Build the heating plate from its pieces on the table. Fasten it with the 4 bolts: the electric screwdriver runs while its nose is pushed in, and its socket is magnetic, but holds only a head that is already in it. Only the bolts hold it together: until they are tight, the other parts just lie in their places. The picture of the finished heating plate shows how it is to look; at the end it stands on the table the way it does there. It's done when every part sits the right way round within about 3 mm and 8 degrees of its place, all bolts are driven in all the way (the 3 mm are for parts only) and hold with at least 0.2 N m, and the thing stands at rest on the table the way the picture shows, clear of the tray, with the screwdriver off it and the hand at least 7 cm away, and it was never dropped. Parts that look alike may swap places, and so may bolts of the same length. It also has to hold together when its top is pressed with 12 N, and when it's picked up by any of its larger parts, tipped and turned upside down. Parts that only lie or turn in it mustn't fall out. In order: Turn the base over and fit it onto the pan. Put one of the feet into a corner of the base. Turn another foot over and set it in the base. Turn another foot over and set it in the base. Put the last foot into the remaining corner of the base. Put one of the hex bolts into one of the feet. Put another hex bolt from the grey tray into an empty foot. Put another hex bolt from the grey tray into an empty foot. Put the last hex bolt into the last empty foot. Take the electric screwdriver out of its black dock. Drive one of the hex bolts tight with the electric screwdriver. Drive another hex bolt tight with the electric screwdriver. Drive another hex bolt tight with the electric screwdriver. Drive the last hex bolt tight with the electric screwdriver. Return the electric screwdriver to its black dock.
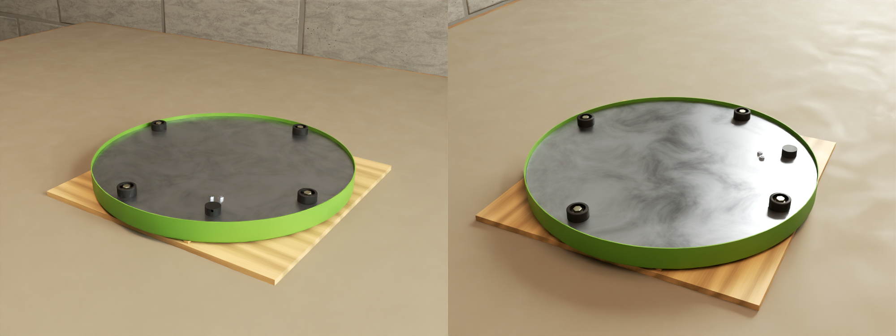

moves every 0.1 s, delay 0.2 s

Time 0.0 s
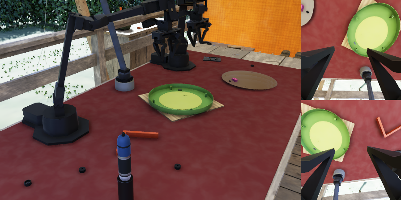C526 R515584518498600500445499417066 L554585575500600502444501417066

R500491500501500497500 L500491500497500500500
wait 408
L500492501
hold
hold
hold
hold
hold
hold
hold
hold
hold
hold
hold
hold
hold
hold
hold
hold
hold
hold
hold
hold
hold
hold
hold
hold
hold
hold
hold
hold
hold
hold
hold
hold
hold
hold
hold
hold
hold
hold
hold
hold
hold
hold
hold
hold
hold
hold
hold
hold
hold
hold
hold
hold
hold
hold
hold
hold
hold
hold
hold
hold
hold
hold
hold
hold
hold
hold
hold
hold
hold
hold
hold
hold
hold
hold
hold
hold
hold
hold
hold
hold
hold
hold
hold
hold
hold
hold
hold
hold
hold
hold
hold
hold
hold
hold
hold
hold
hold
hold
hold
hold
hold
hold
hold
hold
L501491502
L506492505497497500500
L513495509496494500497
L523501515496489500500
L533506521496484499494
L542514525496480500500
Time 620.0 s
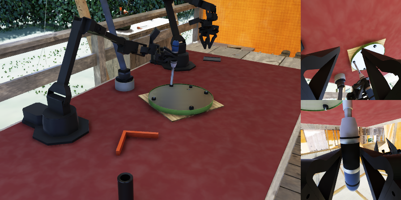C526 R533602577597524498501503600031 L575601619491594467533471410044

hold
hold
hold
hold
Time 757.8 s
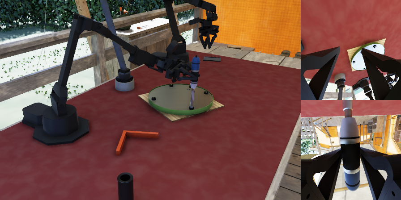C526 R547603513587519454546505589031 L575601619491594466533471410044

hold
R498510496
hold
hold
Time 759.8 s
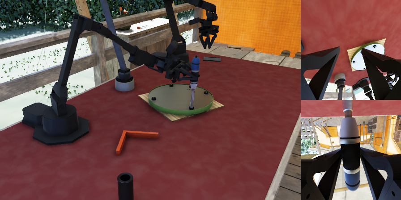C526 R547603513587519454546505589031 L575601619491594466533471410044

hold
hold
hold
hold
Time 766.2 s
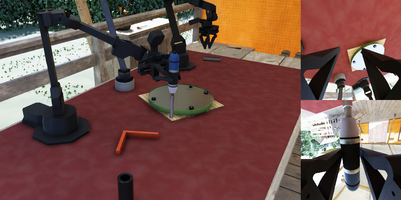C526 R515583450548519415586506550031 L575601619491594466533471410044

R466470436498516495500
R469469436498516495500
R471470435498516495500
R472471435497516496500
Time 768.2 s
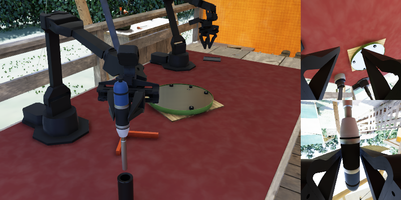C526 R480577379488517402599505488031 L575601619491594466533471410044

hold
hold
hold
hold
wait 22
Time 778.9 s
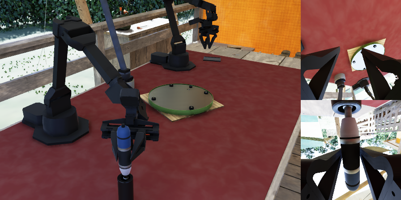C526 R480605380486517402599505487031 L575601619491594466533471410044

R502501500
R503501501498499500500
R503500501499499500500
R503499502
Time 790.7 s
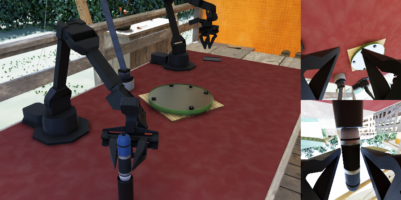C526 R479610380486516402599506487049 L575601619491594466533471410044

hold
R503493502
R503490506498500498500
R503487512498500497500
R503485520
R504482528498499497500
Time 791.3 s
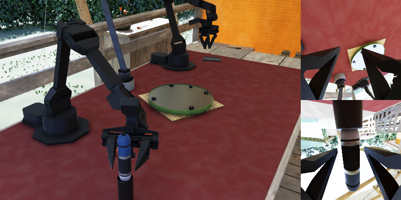C526 R479610381485516402599506486054 L575601619491594466533471410044

R504481533498499498500
R504480533
R504479528
R502477520
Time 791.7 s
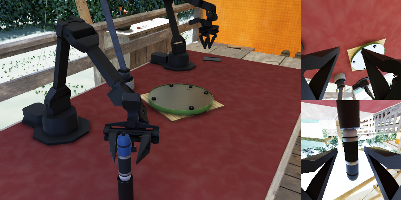C526 R480609388486517402599506487054 L575601619491594466533471410044

R501478512
R500480507
hold
hold
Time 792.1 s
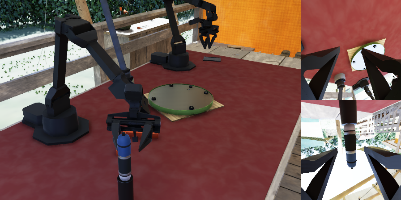C526 R481606395486516402599506487054 L575601619491594466533471410044

hold
hold
hold
hold
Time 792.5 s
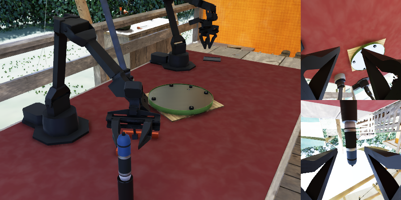C526 R481605395486517402599506487054 L575601619491594466533471410044

hold
hold
hold
hold
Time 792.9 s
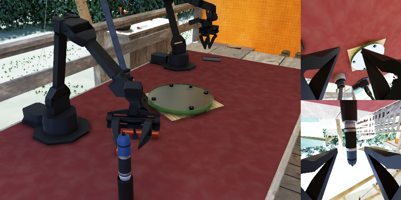C526 R481605395486517402599506487054 L575601619491594466533471410044

hold
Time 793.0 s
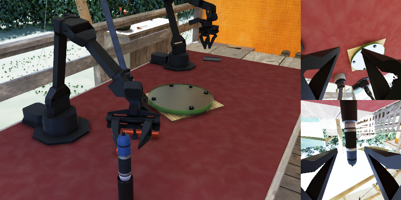C526 R481605395486517402599506487054 L575601619491594466533471410044

hold
hold
hold
hold
hold
hold
hold
hold
hold
hold
hold
hold
hold
hold
hold
hold
R501488501
done
